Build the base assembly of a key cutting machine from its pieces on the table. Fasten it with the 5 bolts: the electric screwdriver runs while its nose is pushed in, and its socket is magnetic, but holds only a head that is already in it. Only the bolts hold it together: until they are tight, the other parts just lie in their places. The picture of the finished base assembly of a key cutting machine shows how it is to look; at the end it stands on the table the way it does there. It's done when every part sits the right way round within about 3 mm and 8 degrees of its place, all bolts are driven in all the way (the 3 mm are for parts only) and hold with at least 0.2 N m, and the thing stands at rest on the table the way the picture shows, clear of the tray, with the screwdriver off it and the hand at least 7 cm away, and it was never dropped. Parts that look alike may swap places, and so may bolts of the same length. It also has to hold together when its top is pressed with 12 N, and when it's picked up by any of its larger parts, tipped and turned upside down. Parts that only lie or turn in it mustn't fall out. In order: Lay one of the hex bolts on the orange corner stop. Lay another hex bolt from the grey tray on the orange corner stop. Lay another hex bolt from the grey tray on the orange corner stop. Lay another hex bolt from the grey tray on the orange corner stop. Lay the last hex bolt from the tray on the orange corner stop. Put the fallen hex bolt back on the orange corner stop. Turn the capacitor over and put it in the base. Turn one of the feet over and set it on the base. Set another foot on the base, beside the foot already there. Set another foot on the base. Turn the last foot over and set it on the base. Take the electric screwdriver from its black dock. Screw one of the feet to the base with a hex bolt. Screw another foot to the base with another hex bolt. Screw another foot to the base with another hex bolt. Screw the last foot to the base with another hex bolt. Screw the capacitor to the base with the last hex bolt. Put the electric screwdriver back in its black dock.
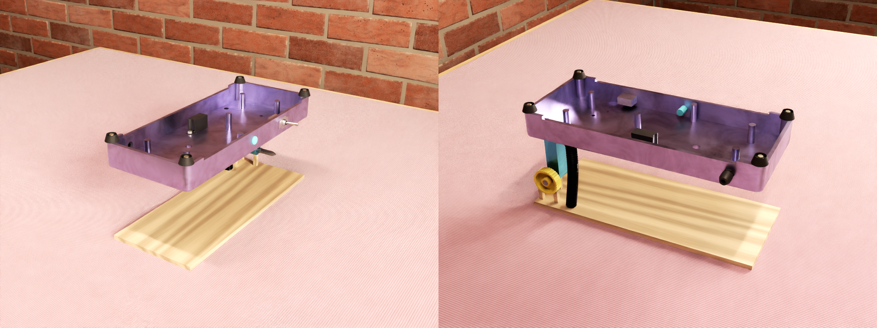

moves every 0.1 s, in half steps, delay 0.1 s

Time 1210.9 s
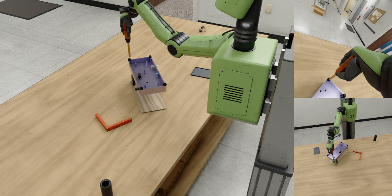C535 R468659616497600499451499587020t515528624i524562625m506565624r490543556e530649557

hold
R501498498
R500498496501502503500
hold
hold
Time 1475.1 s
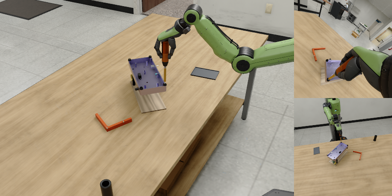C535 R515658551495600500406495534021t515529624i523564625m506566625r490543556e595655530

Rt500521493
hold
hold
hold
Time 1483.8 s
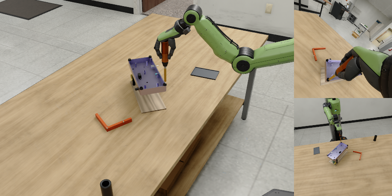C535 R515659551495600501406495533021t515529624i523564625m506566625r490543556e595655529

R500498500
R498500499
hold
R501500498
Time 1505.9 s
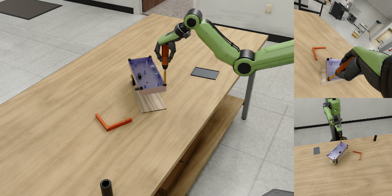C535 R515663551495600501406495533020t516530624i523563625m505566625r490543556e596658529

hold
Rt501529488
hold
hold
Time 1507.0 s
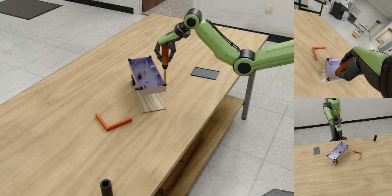C535 R515662551495600501406495533020t516530624i523564625m505566625r490543556e596658529

R500510500
Rm501483493
R500510500501498498500
hold
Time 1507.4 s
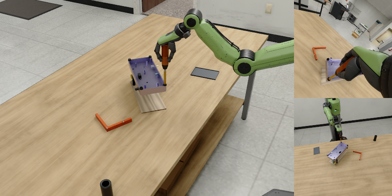C535 R515663551495600501406495533020t515530624i523563625m505566625r490543556e596658529

hold
hold
hold
hold
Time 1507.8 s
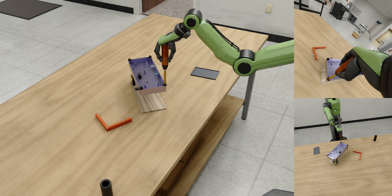C535 R515663551495600501405495532020t515530624i523563625m506567625r490543556e596658529

hold
hold
hold
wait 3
R499510502
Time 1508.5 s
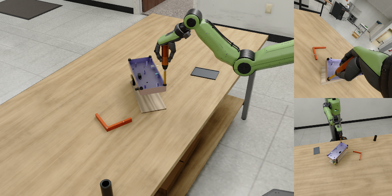C535 R515663551495600501405495532020t515530624i523563625m506566625r490543556e596658529

hold
Rt502529488
R500510500498502499500
hold
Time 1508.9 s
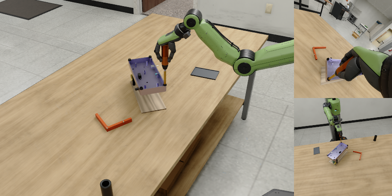C535 R515663551495600501405495532020t515530624i523563625m507566625r490543556e596658529

hold
Rt505530488m499481492
Rt511531489i498493498
Rt515531489
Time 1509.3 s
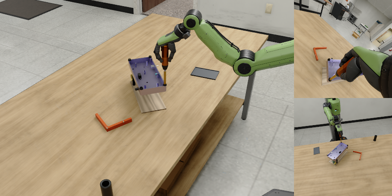C535 R514663549495600500405495532020t508529623i524560624m508568625r490543556e596658528

Rt509531488i498491497
R502512507t505530488i498488496
hold
hold
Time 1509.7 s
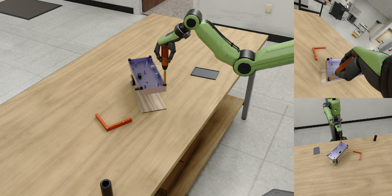C535 R514663551495600501406495533020t517530624i524563625m507566625r490543556e596658529

R501510503t502530488
R501508503
hold
hold
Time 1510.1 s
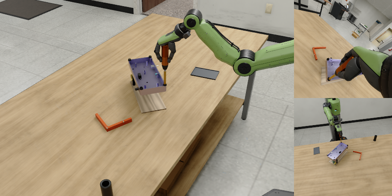C535 R515663551495600501406495533020t517530624i524563625m507566625r490543556e596658529

hold
hold
Rm498483492
Rt501530488
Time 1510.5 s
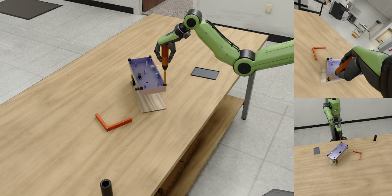C535 R515663551495600501406495533020t517530624i524563625m507566625r490543556e596658529

hold
hold
Rm500483493
R499506502
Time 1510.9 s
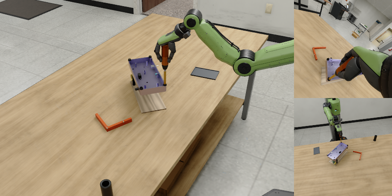C535 R515663551495600501406495533020t516530624i524563625m506566625r490543556e596658529

R499502502
R500502500
hold
hold
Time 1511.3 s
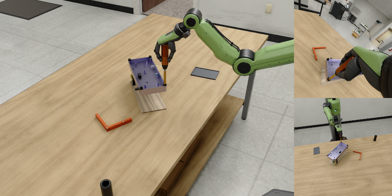C535 R514662551495600501406495533020t516530624i524563625m506566625r490543556e596658529

hold
hold
Rt501530488
hold
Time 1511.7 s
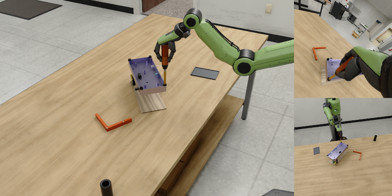C535 R515662551495600501406495533020t516530624i524563625m506566625r490543556e596658529

hold
hold
Rt500529488
hold
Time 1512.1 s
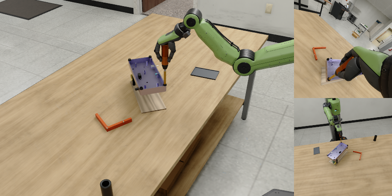C535 R515662551495600501406495533020t516530624i524563625m506566625r490543556e596658529

hold
hold
R499502502i498488496
R500498500
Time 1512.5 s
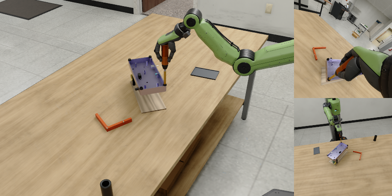C535 R514662551495600501406495533020t515530624i524563625m506567625r490543556e596658529

R500494500
R498490499
R500486500500498500500
R501482498m499482492
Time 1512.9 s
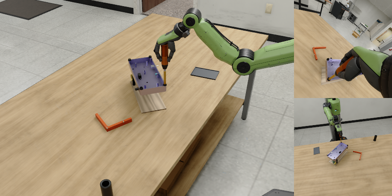C535 R514662551496600500406496533020t515530624i524563625m507567625r490543556e595657529

R503482499t502529488
R503486499500500500500
R500490500
R500494500
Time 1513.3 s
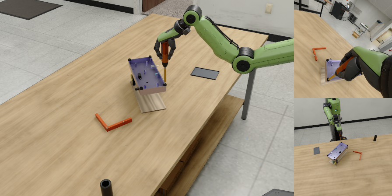C535 R514659551496600501405496532020t515530624i524563625m506567625r490543556e595655529

hold
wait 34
Rt503529489
hold
hold
